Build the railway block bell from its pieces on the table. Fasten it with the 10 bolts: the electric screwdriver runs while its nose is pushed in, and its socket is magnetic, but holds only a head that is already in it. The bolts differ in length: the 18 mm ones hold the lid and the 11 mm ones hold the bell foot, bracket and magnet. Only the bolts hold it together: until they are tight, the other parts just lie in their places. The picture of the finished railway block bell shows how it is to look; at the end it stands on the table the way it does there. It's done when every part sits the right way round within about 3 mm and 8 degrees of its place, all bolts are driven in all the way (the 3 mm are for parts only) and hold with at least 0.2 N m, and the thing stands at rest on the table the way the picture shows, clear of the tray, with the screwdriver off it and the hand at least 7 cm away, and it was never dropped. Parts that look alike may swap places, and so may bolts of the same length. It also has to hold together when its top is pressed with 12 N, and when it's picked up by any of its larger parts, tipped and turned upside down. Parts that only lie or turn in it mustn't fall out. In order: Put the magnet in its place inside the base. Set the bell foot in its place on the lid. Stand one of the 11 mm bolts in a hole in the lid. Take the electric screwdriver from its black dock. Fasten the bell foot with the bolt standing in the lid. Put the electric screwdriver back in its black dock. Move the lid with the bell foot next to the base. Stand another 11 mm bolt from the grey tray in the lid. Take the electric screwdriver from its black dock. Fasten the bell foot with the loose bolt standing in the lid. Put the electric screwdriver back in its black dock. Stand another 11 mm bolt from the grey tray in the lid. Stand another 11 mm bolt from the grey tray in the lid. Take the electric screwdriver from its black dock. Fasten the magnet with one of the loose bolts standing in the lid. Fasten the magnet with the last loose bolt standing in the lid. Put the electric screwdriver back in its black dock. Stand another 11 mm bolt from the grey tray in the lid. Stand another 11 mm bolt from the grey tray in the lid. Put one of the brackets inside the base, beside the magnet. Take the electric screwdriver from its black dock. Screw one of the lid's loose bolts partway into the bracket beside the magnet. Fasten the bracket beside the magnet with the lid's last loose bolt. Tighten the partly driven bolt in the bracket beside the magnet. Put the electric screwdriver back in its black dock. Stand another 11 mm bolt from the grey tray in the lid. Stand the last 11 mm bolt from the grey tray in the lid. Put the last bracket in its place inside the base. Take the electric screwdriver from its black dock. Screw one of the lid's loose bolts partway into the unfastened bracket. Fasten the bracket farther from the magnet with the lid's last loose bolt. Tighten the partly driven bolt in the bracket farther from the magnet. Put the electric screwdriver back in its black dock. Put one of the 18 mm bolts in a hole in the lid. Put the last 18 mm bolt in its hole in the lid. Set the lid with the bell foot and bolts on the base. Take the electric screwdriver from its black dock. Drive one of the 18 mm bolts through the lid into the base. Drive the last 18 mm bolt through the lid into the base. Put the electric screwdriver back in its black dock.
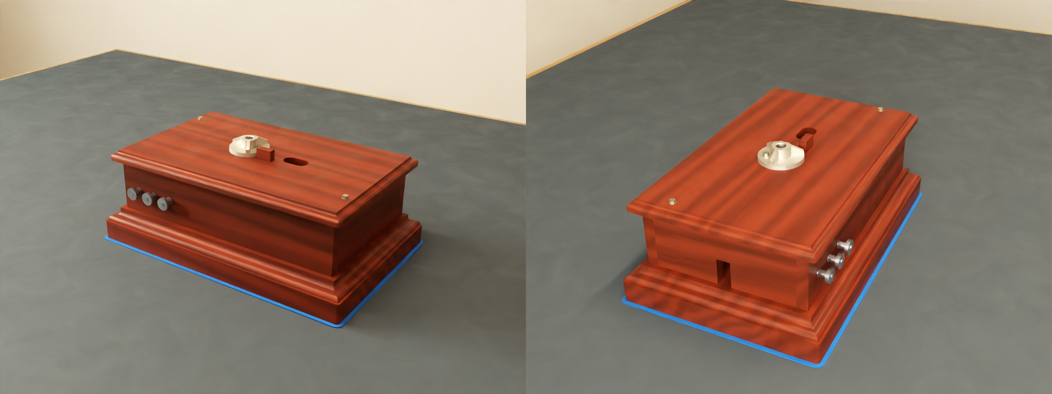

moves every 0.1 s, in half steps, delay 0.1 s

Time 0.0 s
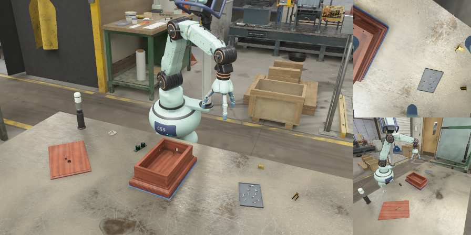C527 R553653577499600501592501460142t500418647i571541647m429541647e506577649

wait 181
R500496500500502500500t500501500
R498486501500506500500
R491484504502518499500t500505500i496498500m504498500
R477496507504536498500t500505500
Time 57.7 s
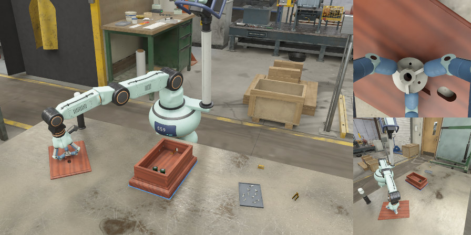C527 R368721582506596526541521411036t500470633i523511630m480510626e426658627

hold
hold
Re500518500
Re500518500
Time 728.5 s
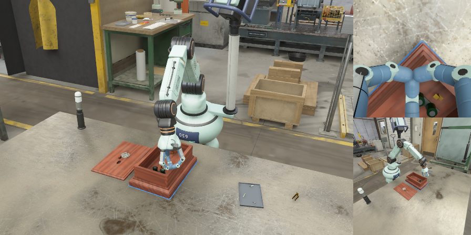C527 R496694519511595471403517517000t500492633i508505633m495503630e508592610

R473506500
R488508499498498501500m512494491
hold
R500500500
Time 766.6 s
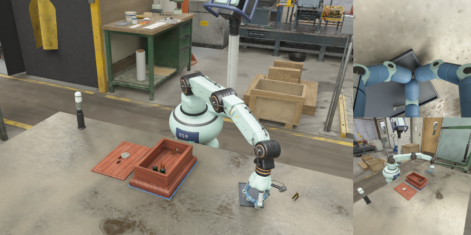C527 R585724500492599490410489459007t500489631i512507632m491505630e558645586

Rt500493504i503502502
Rt500493504
Ri502501502
Rt500491504i503502502m498501501
R501506502i503502502m497502501
R501498502501500502500t500491503i504503502m496503502
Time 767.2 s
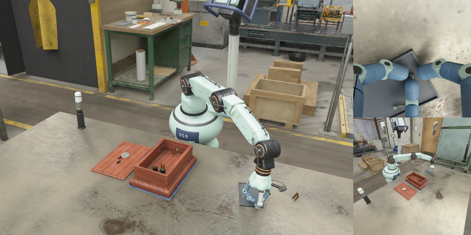C527 R585724500492599490410489458014t500484633i515508633m490506631e558645586

R501490502503500501500t500483503i511507501m489506502
R504484504502500499500t500491501i503502499m495503501
R506478508502500499500t500488500i509505499m488507501
R509474509504500498500i505503499
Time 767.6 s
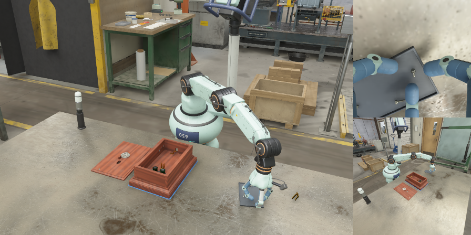C527 R586721501493599491410490458034t500470635i521513633m482510632e558643586

R509476509t500494503i515508511m482510512
R506476508504500498500t500493509i511506510m487507511
R505476511i511506511m488507511
R506478508504500498500t500490506i507504503m492505503
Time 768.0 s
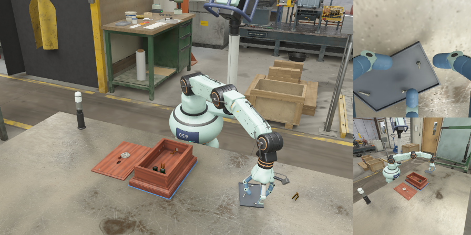C527 R588715503494600494410492458065t500461643i535520644m465520644e558639587

R506480508504500498500t500493503i508505503m492505503
R506482508504500498500t500489501i506503500m494504500
R507474510503502496500t500493501i506504501m494503501
R508470512504502496500t500482501i514508501m486508501
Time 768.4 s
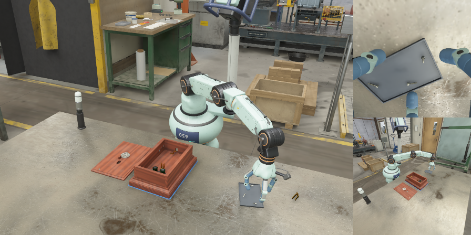C527 R589710505496600496409495458084t500450646i543525646m457525646e558637587

R509464513505500497500t500482501i518510501m482510501
R512460514505500497500
R511466512505500497500t500491499
R509474509505500497500
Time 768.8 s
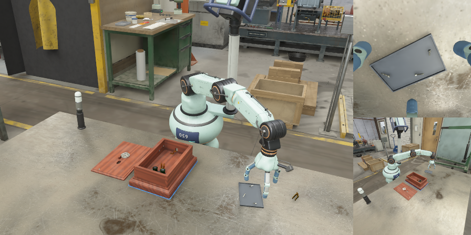C527 R592702508498600500409498458122t500432647i560534647m440535647e559634588

R504486504t500498500i501501500
hold
hold
hold
hold
